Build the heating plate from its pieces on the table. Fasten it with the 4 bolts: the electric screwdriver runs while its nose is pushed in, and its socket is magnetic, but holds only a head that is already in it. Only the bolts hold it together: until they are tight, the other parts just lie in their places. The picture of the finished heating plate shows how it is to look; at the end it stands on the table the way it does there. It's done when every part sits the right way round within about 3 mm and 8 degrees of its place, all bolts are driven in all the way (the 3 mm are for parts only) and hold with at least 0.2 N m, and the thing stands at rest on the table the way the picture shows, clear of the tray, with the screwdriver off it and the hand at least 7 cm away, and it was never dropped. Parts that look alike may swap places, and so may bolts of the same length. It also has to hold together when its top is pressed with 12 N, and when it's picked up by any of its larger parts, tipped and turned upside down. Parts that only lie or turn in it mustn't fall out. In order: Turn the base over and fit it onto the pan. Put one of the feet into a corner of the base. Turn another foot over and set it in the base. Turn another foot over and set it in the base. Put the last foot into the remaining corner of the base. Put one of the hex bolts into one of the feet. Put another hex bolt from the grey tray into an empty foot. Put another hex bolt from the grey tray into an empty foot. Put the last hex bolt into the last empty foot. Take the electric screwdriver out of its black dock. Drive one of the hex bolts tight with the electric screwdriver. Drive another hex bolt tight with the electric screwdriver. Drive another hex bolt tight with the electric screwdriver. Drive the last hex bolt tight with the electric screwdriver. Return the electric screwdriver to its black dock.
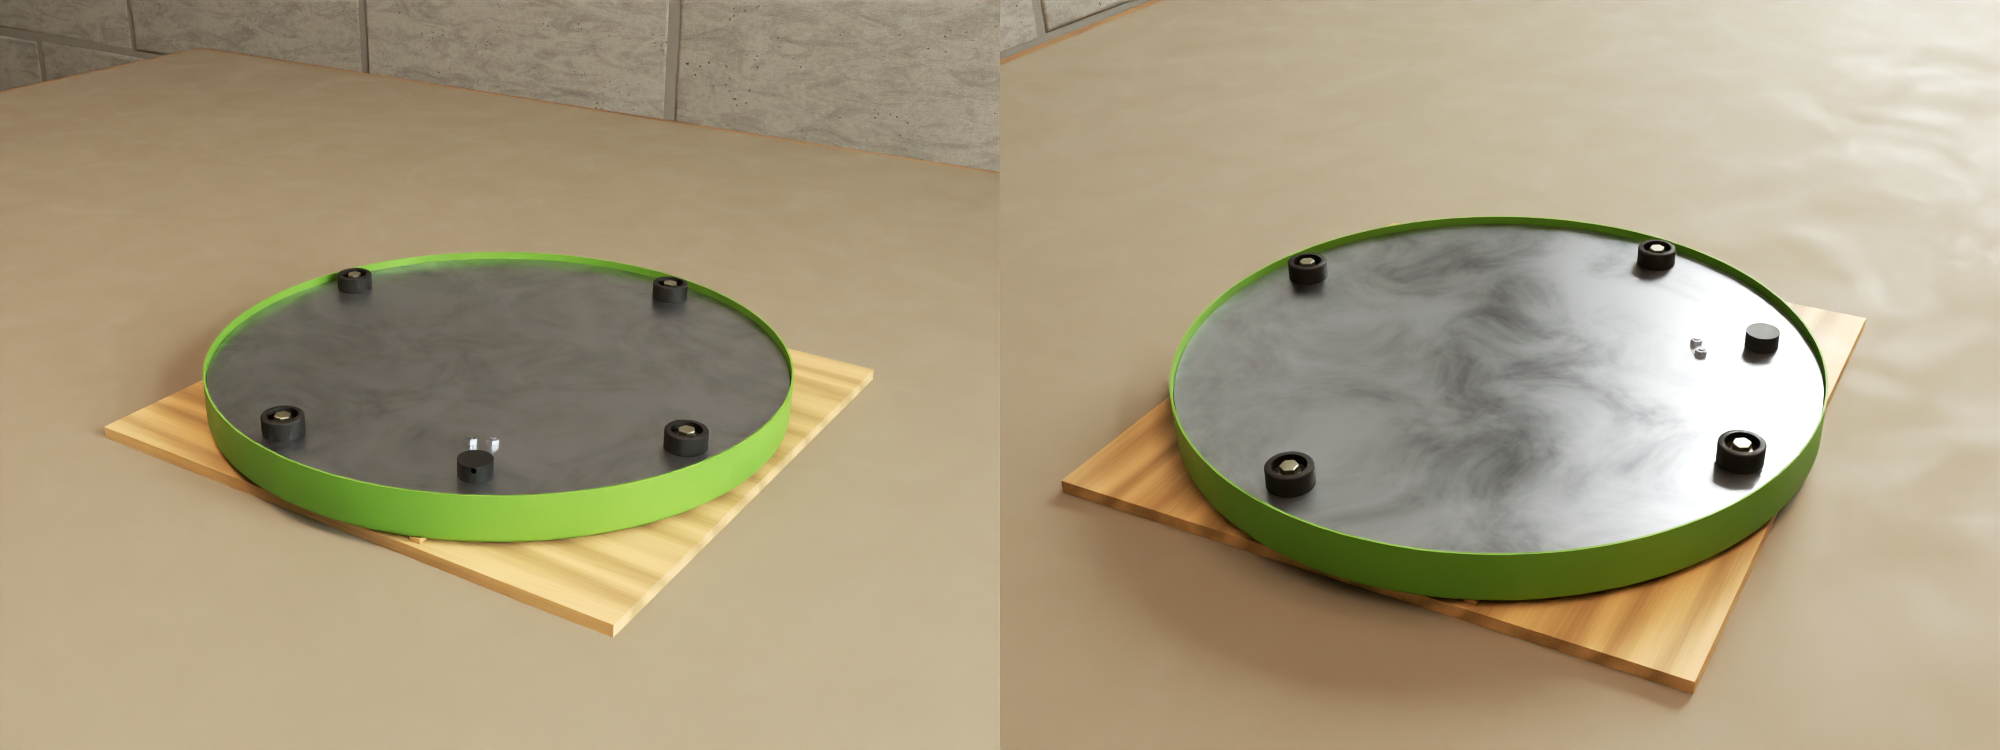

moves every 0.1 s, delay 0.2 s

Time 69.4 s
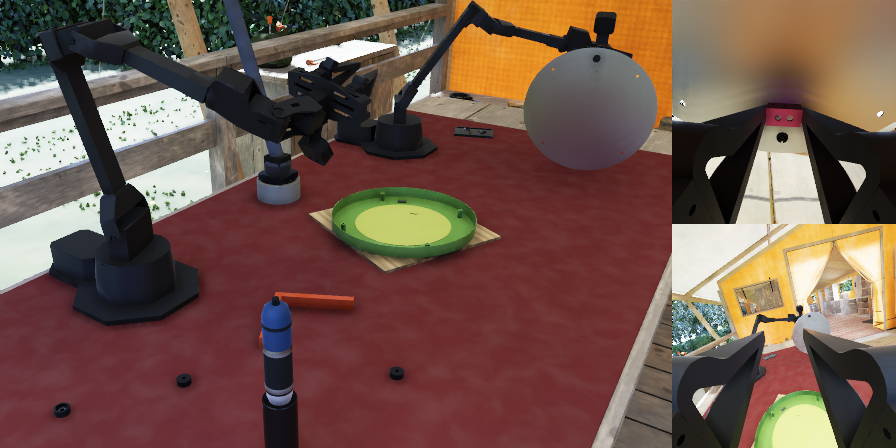C526 R513557508565472571575510435035 L646575616461501408592502461029

R501528502504493482500 L446464460495488496500
R503518507504494487500 L446467462495489496500
R506507512502496491500 L445470462495490497500
R508499515501497494500 L445472462495491497500
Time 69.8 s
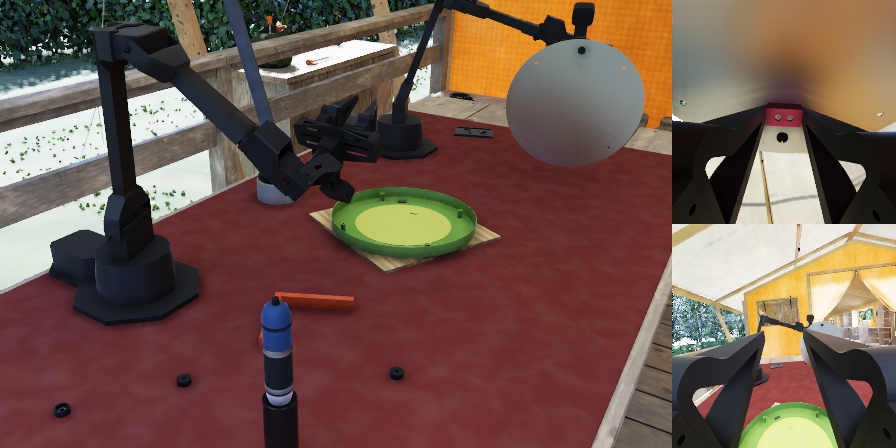C526 R514569507552457574581497441035 L631570602472500404596502472029

R509495515 L445474462494492497500
R508494513 L445475463494492497500
R507494510 L445476464494493498500
R505494507 L445476465
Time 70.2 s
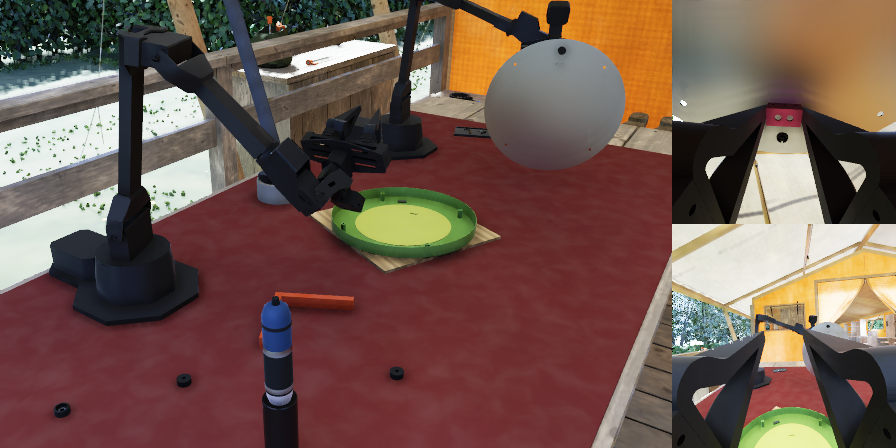C526 R516572512548454575583494444035 L615568590481500402598501481029

L445476466494496499500
L445476467
L446476468
L446476468
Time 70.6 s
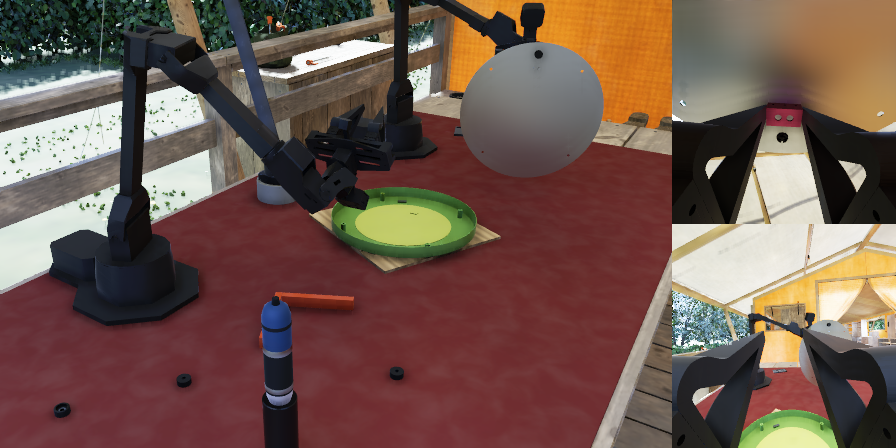C526 R517572514547454575583494444035 L599568578486499401599502486029

L446475468494500499500
L446475467494501499500
L447475465493502500500
L447474463493503500500
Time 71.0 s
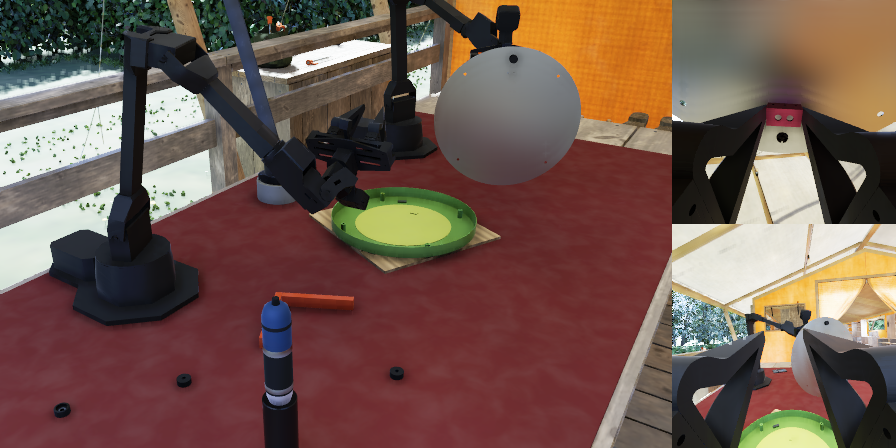C526 R517572514547454575583494444035 L584568567487499401599502487029

L448474462493505500500
L448476462494506500500
L447476463494507500500
L447476465494508500500
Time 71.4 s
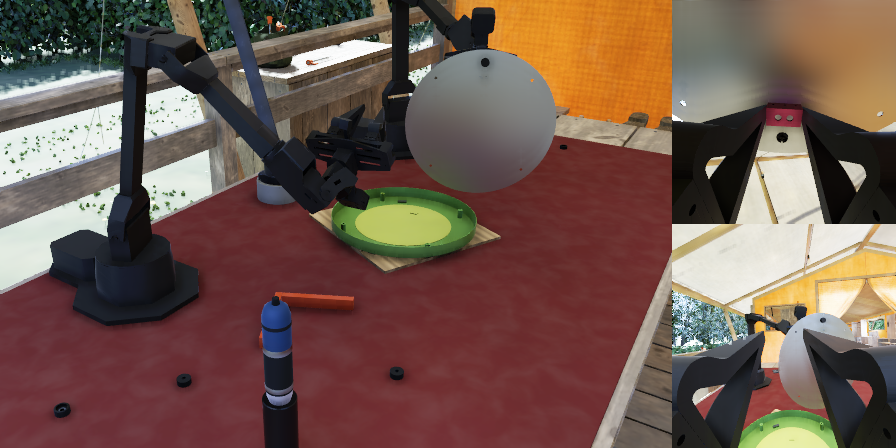C526 R517572514547454575583494444035 L567567555483498401599502483029

L446475465494509501500
L446475466494510501500
L446476467494511500500
L446477469494512500500
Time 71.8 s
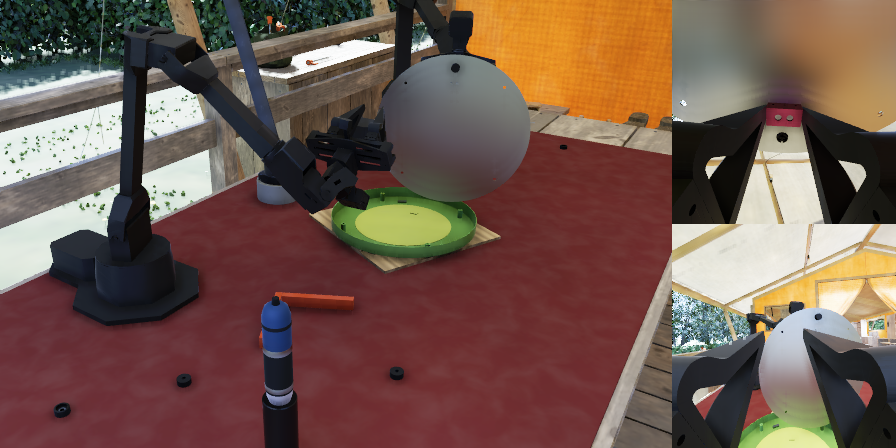C526 R517572514547454575583494444035 L551568544475498403597502475029

L448477471494513501500
L450477473494513501500
L454477476494513501500
L458477480494512500500
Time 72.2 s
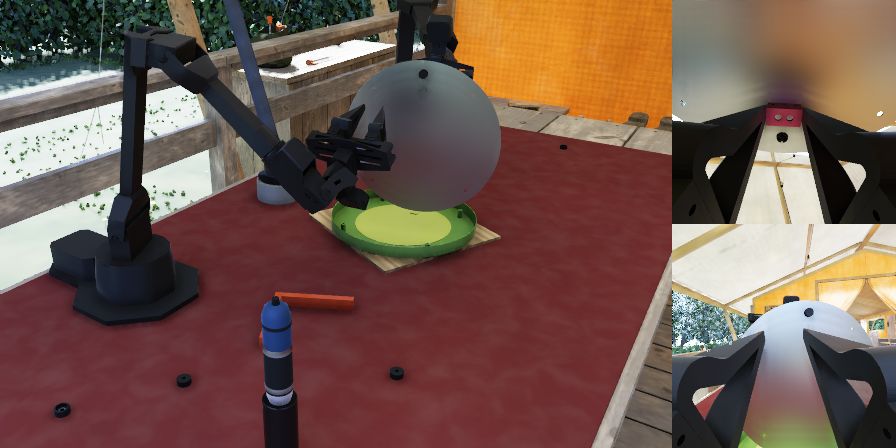C526 R517572514547454575583494444035 L535569534463499407593502463029

L464478484494511500500
L471478488493509501500
L479477492493507501500
L486475495
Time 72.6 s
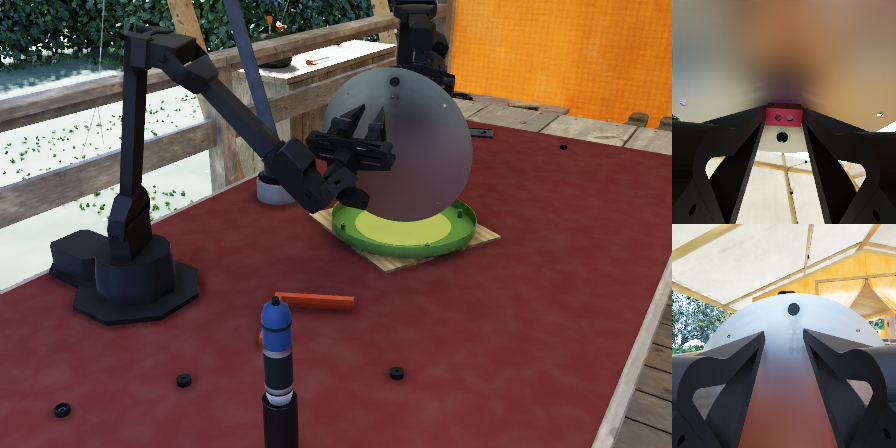C526 R517572514547454575583494444035 L523570527453499412588502453029

hold
L495471500494502502500
hold
hold
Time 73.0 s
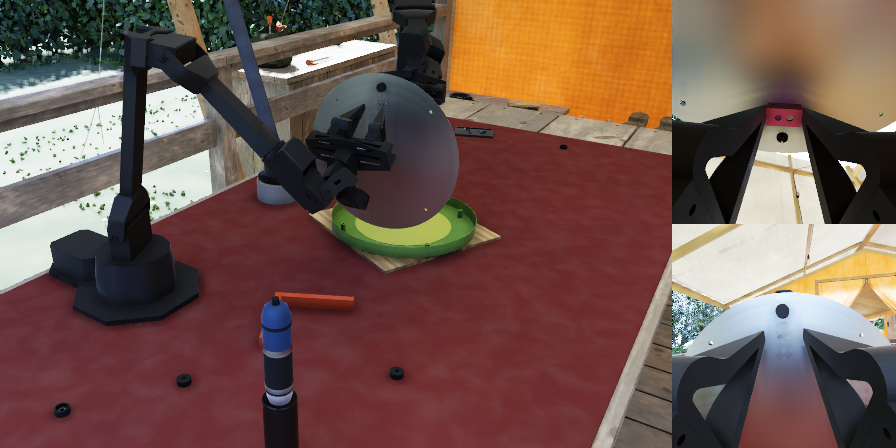C526 R517572514547454575583494444035 L519572525449499414586501449029

hold
hold
hold
hold
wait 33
